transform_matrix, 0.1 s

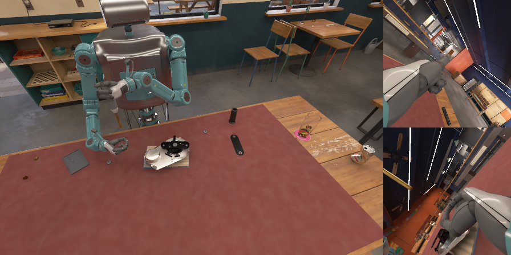R 438 -114 144, -7 97 22, 100 7 2, 0, tips 19 41 106, 19 53 107, 7 45 62. L 428 -183 456, -9 -99 7, -100 8 -2, 0, tips 65 -95 79, 21 -36 70, 5 -34 67. Base. Camera 1103 17 850, -67 21 -71, 29 96 1
right matrix: -0.008 0.997 -0.074 0.438 -0.222 0.071 0.972 -0.114 0.975 0.024 0.221 0.144; gripper: 0.000; thumb: 0.019 0.041 0.106; index: 0.019 0.053 0.107; middle: 0.007 0.045 0.062
left matrix: -0.015 -0.996 -0.086 0.428 0.070 0.085 -0.994 -0.183 0.997 -0.021 0.068 0.456; gripper: 0.000; thumb: 0.065 -0.095 0.079; index: 0.021 -0.036 0.070; middle: 0.005 -0.034 0.067
base: 0.000 0.000 0.000

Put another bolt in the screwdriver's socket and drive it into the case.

right matrix: 0.003 0.993 -0.121 0.438 -0.222 0.118 0.968 -0.114 0.975 0.024 0.221 0.144; thumb: 0.019 0.046 0.103; index: 0.020 0.049 0.105; middle: 0.007 0.045 0.063
left matrix: -0.016 -0.996 -0.086 0.429 0.064 0.084 -0.994 -0.183 0.998 -0.022 0.063 0.446; thumb: 0.064 -0.096 0.079; index: 0.022 -0.038 0.065; middle: 0.005 -0.037 0.060
